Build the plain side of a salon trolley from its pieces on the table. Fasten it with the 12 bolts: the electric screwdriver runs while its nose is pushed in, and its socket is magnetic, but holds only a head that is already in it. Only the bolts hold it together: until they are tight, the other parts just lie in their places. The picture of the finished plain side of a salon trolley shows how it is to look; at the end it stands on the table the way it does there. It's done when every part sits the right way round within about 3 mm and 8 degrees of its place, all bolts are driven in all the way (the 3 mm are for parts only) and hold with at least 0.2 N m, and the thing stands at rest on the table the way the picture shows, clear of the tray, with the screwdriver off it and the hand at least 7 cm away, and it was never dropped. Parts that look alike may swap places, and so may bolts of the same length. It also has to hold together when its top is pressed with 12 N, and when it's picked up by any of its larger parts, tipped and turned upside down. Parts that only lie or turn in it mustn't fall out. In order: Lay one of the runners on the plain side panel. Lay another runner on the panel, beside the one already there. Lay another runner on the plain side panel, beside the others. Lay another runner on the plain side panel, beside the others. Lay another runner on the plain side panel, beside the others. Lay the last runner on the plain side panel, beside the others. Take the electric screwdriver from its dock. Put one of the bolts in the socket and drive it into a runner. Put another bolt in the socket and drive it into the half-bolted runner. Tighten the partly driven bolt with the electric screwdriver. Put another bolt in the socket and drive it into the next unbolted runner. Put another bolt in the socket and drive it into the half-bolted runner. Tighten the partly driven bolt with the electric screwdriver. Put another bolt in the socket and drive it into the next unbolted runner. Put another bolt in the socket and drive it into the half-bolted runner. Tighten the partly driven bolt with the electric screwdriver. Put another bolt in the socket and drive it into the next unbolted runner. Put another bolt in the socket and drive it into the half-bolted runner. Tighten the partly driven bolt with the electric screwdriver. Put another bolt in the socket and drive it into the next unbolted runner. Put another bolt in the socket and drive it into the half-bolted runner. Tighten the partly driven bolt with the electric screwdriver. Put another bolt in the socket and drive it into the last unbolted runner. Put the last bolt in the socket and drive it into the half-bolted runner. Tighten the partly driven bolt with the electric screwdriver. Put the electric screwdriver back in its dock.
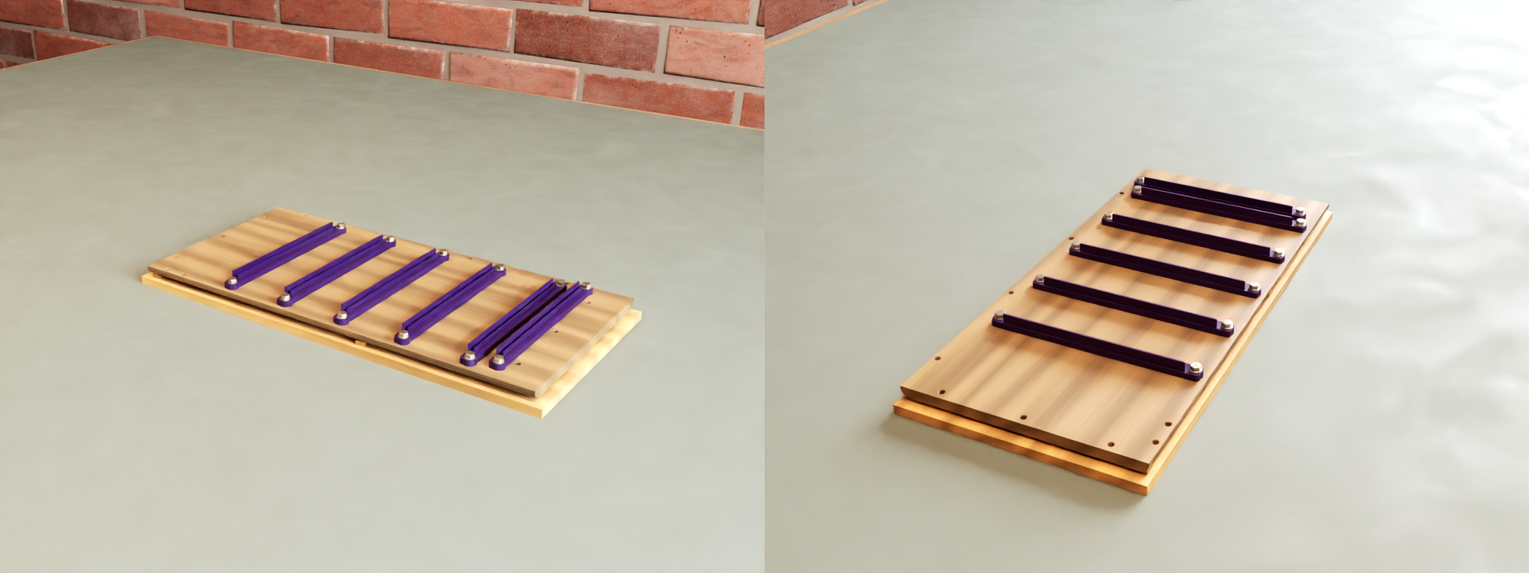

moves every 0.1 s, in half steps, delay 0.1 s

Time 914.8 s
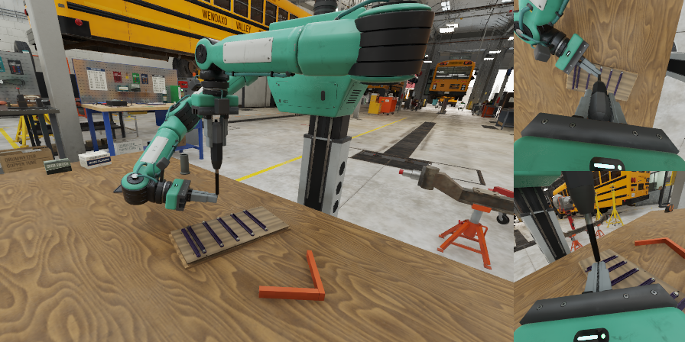C520 R473578402598516513513500401001e429529480 L473538403500600500577500563030e547484347

L502498499499448498500
L503498501499452498500
L503498501498458501500
L503496501498466501500
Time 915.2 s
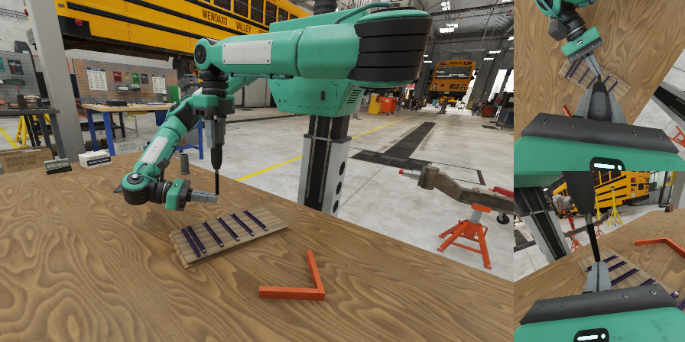C520 R473578402598516513513500401002e429529480 L473539402501600500547500588030e547486347

L502496499500488500500
L502498499500508500500
L504498500498520501500
L504498500498524501500
